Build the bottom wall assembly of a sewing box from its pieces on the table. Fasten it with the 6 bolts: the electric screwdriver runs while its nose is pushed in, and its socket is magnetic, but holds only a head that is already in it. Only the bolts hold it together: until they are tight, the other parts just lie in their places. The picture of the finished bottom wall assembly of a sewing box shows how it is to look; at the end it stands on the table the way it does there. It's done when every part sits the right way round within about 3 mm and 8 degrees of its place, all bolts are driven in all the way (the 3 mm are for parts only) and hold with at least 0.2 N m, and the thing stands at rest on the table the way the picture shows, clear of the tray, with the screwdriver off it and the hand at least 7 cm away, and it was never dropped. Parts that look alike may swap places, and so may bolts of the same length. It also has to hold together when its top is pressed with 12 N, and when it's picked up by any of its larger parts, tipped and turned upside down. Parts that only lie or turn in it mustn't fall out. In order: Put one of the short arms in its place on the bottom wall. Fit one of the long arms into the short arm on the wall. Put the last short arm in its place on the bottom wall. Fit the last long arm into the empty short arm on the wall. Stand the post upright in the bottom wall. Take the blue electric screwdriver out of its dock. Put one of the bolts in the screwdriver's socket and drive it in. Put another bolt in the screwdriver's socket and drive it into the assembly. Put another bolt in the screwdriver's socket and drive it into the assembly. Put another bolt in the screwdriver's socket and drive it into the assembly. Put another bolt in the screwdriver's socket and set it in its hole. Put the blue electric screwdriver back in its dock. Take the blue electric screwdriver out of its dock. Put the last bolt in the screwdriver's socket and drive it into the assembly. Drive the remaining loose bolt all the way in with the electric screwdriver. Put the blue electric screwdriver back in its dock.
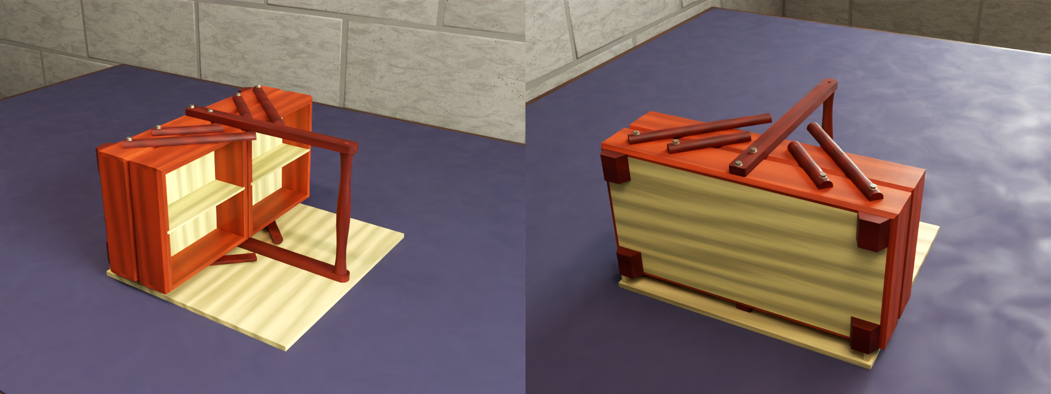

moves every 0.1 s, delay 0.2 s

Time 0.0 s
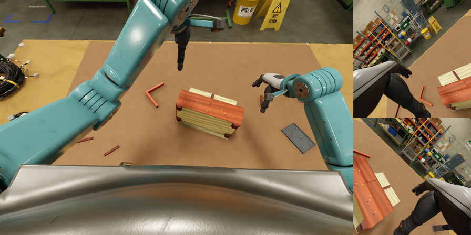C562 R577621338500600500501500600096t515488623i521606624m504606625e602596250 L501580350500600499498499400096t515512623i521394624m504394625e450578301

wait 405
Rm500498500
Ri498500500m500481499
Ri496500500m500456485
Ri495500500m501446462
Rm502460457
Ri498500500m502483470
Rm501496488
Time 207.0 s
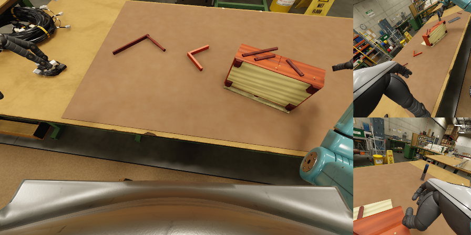C562 R631592348486588546596500530013t517527606i517567608m506544574e593596267 L410569313512599491441500419096t515512623i521394624m504394625e372563246

B501444496
B501440495
B501436495
B501433495
B501431494
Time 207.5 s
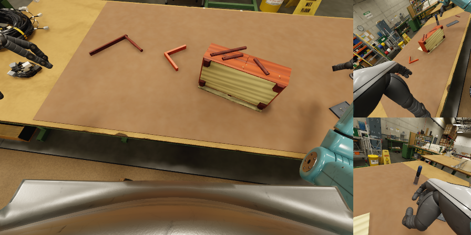C562 R631592348486588546596500530013t517527606i517567608m506544574e590596267 L410569313511599491441500419096t515512623i521394624m504394625e369563245

B502431494
B502430495
B501430495
B501431494
B501434494
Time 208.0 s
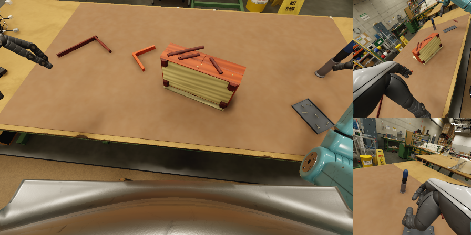C562 R631592348486588546596500530013t517527606i517567608m506544574e590596267 L410569313511599491441500419096t515512623i521394624m504394625e369563245

B502436495
B502440496
B501444496
B501449496
B501454496
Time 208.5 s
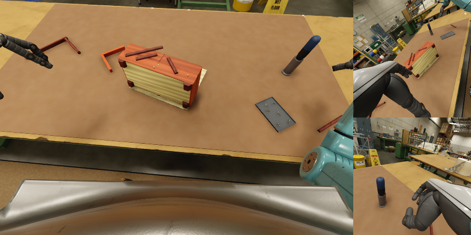C562 R631592348486588546596500530013t517527606i517567608m506544574e590596267 L410569313511599491441500419096t515512623i521394624m504394625e369563245

B501460497
B501467497
B500474498
B500481498
B500488499
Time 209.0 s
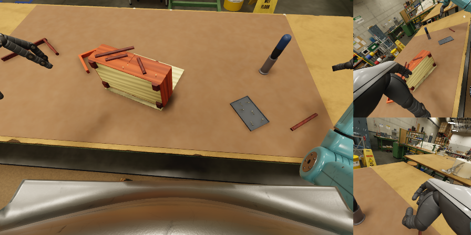C562 R631592348486588546596500530013t517527606i517567608m506544574e590596267 L410568313511599491441500419096t515512623i521394624m504394625e369563245

hold
hold
hold
hold
hold
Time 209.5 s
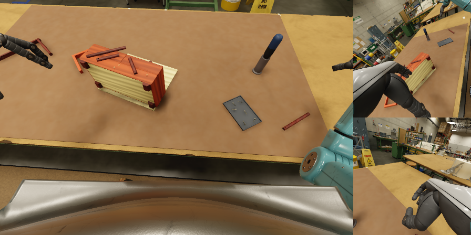C562 R631592348486588546596500530013t517527606i517567608m506544574e590596267 L410569313511599491441500419096t515512623i521394624m504394625e369563245

hold
hold
hold
hold
hold
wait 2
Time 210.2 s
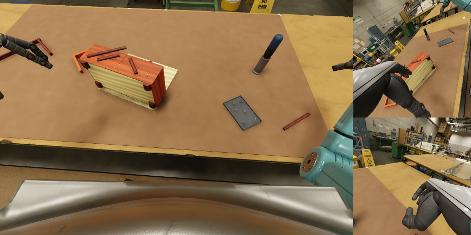C562 R631592348486588546596500530013t517527606i517567608m506544574e590596267 L410569313511599491441500419096t515512623i521394624m504394625e369563245

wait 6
R500501500500498500500
R500503499500495500500
R501505498500490500500
R501508498499486500500
R501510498499483499500
R500511498499481500500
R500511498500481500500
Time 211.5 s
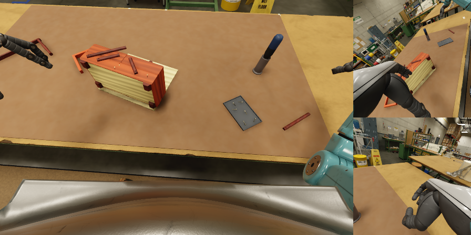C562 R631594347480588543591500542013t517527606i517567608m506544574e592597264 L410569313511599491441500419096t515512623i521394624m504394625e369563245

R501510498500481500500
R500511497500481500500
R499511497500481500500
R497513497500481499500
R496514496500481499500
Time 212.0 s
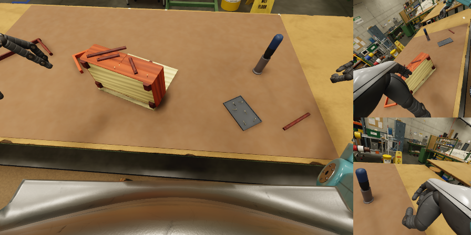C562 R631600346468589533571500570013t517527606i517567608m506544574e598595259 L410569313511599491441500419096t515512623i521394624m504394625e369563245

R496515496500481500500
R496515496500481500500
R495515496500481499500
R494515496500481499500
R494515496499481500500
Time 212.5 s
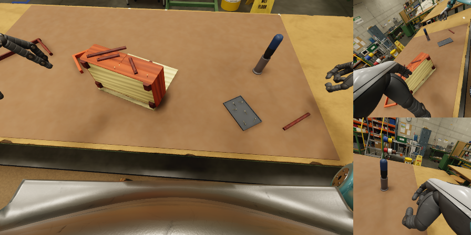C562 R628607343459589520543499590013t517527606i517567608m506544574e602593256 L410569313511599491441500419096t515512623i521394624m504394625e369563245

R495514496499481500500
R495514496500481499500
R495515496500482499500
R495515496500482499500
R495516497500481500500
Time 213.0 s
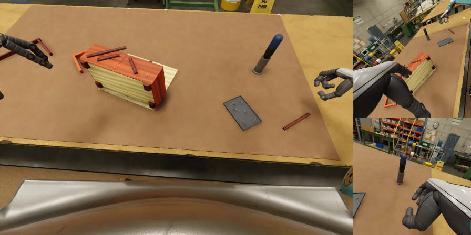C562 R625615340456590504509500600013t517527606i517567608m506544574e606590258 L410569313511599491441500419096t515512623i521394624m504394625e369563245

R495518497500481500500
R495520496500481499500
R495521496500481499500
R495521497500482499500
R496518498500485499500
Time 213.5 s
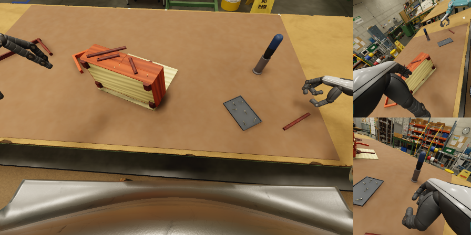C562 R623624338458590490475500597013t517527606i517567608m506544574e609584264 L410569313511599491441500419096t515512623i521394624m504394625e369563245

R497513499500489499500
R499507499500493499500
R499503499
hold
hold
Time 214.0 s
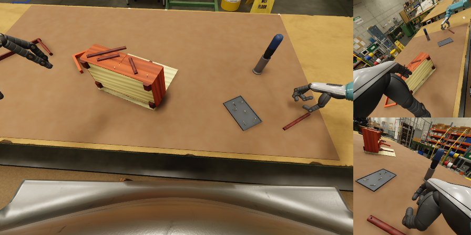C562 R621633336463591480452500588013t517527606i517567608m506544574e609578273 L410569313511599491441500419096t515512623i521394624m504394625e369563245

R500500501
hold
hold
hold
hold
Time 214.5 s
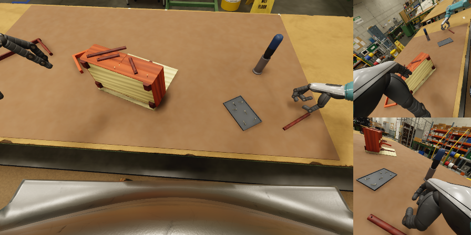C562 R621633336463591480452500588013t517527606i517567608m506544574e609578273 L410569313511599491441500419096t515512623i521394624m504394625e369563245

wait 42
Re504498498
Re507495495
Re509494494
Re509494495
Re509493495
Re509492496
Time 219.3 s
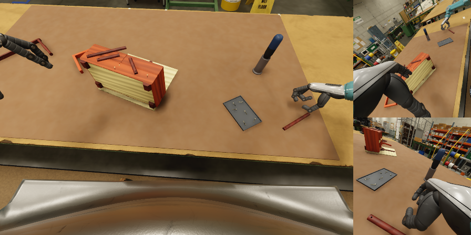C562 R621633336464591480452500588013t517527606i517567608m506544574e611576272 L410569313511599491441500419096t515512623i521394624m504394625e369563245

Re508492497
Re507492497
Re507491498
hold
hold
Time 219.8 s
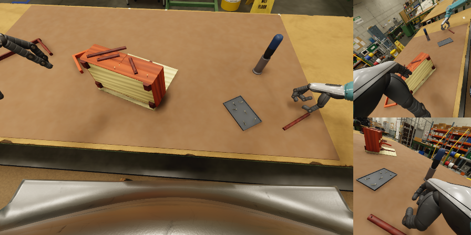C562 R621633336463591480452500588013t517527606i517567608m506544574e616572270 L410569313511599491441500419096t515512623i521394624m504394625e369563245

Re503497499
hold
hold
hold
hold
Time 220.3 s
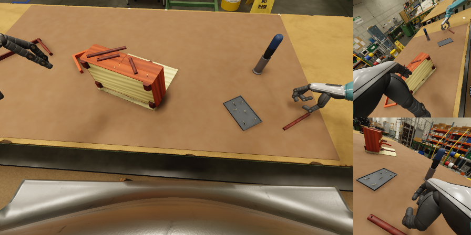C562 R621633336463591480452500588013t517527606i517567608m506544574e617570269 L410569313511599491441500419096t515512623i521394624m504394625e369563245

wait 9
R501504495
R503510488
R505516480
R506521474500500501500
R505521476
R503518483
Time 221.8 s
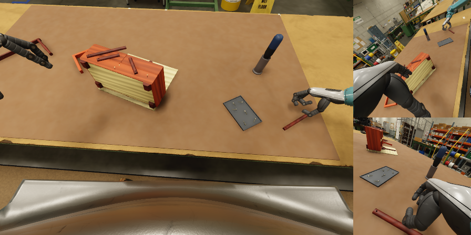C562 R622638330463591480452500588013t517527606i517567608m506544574e619572263 L410569313511599491441500419096t515512623i521394624m504394625e369563245

R501514492
R500513497499500500500
R500509499
R500504500
hold
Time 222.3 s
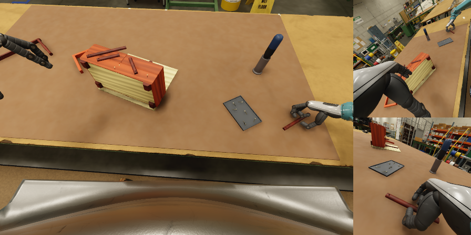C562 R624646324462590479452500588013t517527606i517567608m506544574e617575263 L410569313511599491441500419096t515512623i521394624m504394625e369563245

hold
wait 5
R500501500
R500502500
R500503500
R500505500
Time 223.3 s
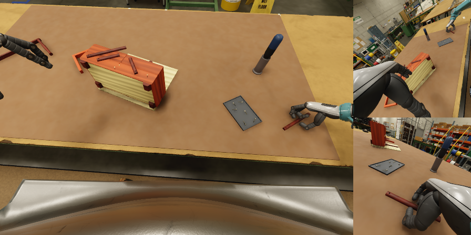C562 R624647324463590479452500588013t517527606i517567608m506544574e616575264 L410569313511599491441500419096t515512623i521394624m504394625e369563245

Rt500500501
hold
hold
R499504499
hold
Ri500501501
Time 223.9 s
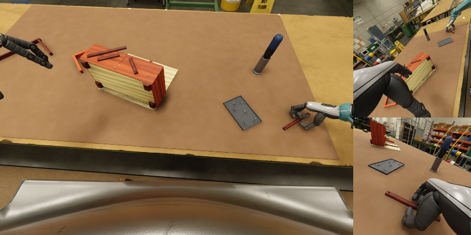C562 R624647325463590479452500588013t518527606i517566607m506544574e616575265 L410569313511599491441500419096t515512623i521394624m504394625e369563245

Rt499500501
Rt498500501
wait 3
Ri499501502e494507502
Rt497500502
hold
hold
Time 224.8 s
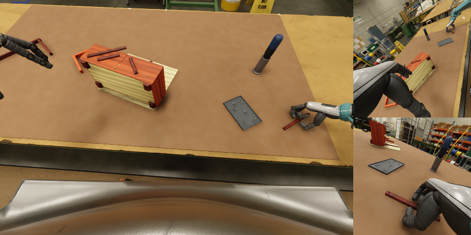C562 R624647325463591479452500588013t518527606i518566608m506544574e616576265 L410569313511599491441500419096t515512623i521394624m504394625e369563245

Rt498502500i500498500
Rt500505500i501495500
Ri501494500
Ri501495500
Rt499503500i500495500
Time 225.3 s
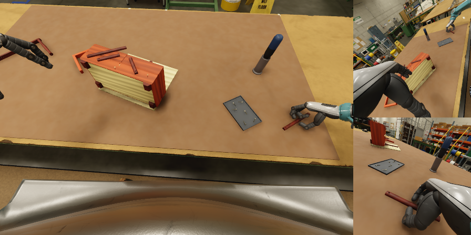C562 R624647325463591479452500588009t518529607i518563608m506544574e615576265 L410569314511599491441500419096t515512623i521394624m504394625e369563245

Ri500495500
Rt499502500i500495500
Rt499503500i501495500
Rt499500500i500499500
Rt499502499i500498499m500500499
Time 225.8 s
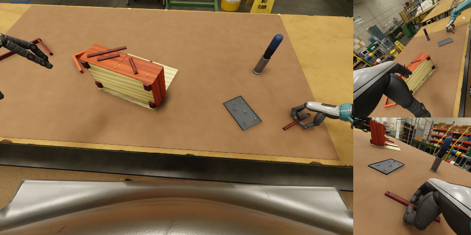C562 R624647325463591480452500588003t519532607i519556608m506544574e615576265 L410569314511599491441500419096t515512623i521394624m504394625e369563245

Rt500504498i501496498m500500497
Ri501496498
Rm500500497
Rt499504498m500500497
Rm500500497
Rm500500497
Rm500500497
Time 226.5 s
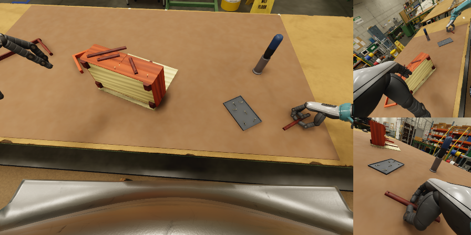C562 R624647325463591480452500588002t519533606i519557608m507544569e615576265 L410569314511599491441500419096t515512623i521394624m504394625e369563245

Rm500500497
Rm500500497
Rm500500497
R498500499m500501498
R497491499
R496479499500498500500
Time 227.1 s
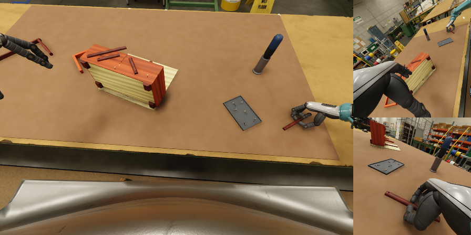C562 R624647325463591480452500588002t519533606i519557608m507544564e615577265 L410569313511599491441500419096t515512623i521394624m504394625e369563245

R495469499500496500500i501495497
R493461498501493501500
R492453498501491501500
R492448498501489501500
R491447498501489501500
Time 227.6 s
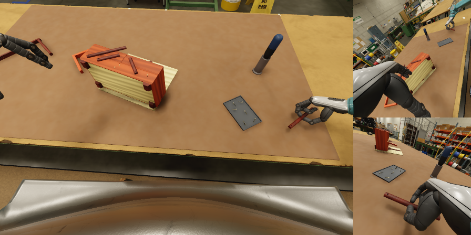C562 R622635324464591478447500585003t518533607i519557608m507545563e620574257 L410569313511599491441500419096t515512623i521394624m504394625e369563245

R490448497501488501500
R489448495500488502500
R485452494500487502500
R478459492501486502500
R469468489501485502500e504491498
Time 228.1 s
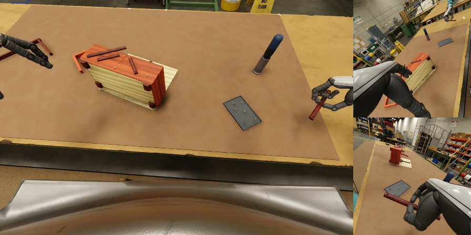C562 R617608322468591472431498572003t518533607i519557608m507545563e626565254 L410569313511599491441500419096t515512623i521394624m504394625e369563245

R460475485501483502500
R456482483500482502500
R456488484500482502500
R462493487500485502500
R473497490501489502500t501504498
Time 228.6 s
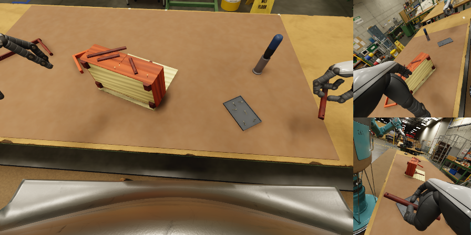C562 R600591315476591466413495549003t518533607i519557608m507545563e628561254 L410569314511599491441500419096t515512623i521394624m504394625e369563245

R484499494500493502500
R493500497
hold
hold
hold
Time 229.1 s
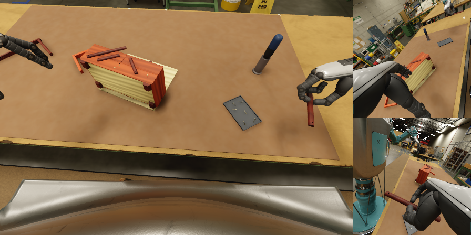C562 R588589310480590462406493533003t519533607i519557608m507545563e626564255 L410569314511599491441500419096t515512623i521394624m504394625e369563245

hold
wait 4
Rt500504497 B501502505
B504505516
B508509528
B511513539
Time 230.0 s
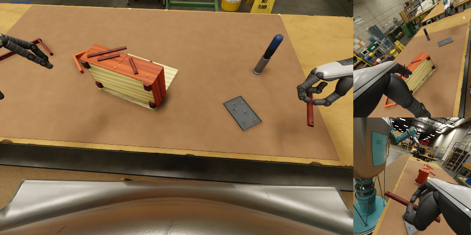C562 R588589310480590462406493533003t519533607i519557608m507545563e625564257 L410569314511599491441500419096t515512623i521394624m504394625e368563245

Ri500495498 B513517549
R499500500 B514520558
B516522565
B518524571
Ri501495497 B518526574
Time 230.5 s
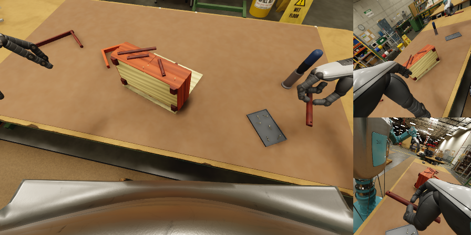C562 R588589310480590462406493533002t519534606i518557608m507545563e626564255 L410569314511599491441500419096t515512623i521394624m504394625e369563245

B518526575
Rt500503498 B518526575
R500500500501500500500 B518525573
B517523568
B516521562
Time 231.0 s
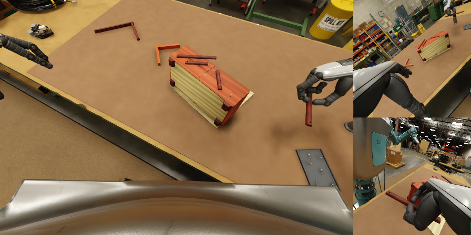C562 R588589310480590462406493533002t519534606i518557608m507545563e624564260 L410569314512599491441500419096t515512623i521394624m504394625e367563243

B514518554
B511515545
R501500499 B508511534
B506507523
B503503511
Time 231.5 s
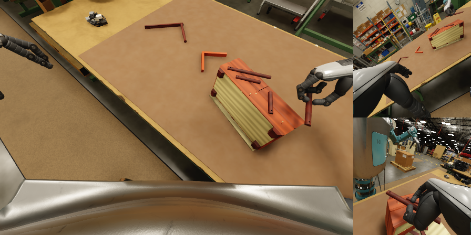C562 R588589310480590462406493533002t519534606i518557608m507545563e625564257 L410569313512599491441500419096t515512623i521394624m504394625e369563244

Rt499503498
hold
hold
hold
hold
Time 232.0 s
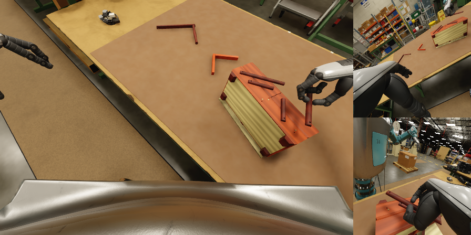C562 R588589310480590462406493533002t519534606i518557608m507545563e626564255 L410569314511599491441500419096t515512623i521394624m504394625e369563245

hold
hold
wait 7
R500503500
R500509500
R501516500
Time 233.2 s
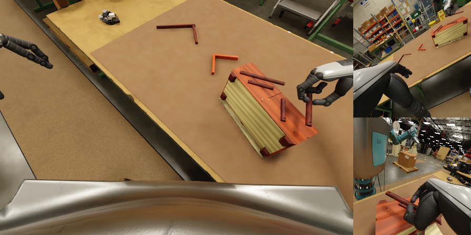C562 R588590310480591462406493533002t519534606i518557608m507545563e626564255 L410569314511599491441500419096t515512623i521394624m504394625e369563245

R501521499
R501521499
R501517499500501499500
R501510500
hold
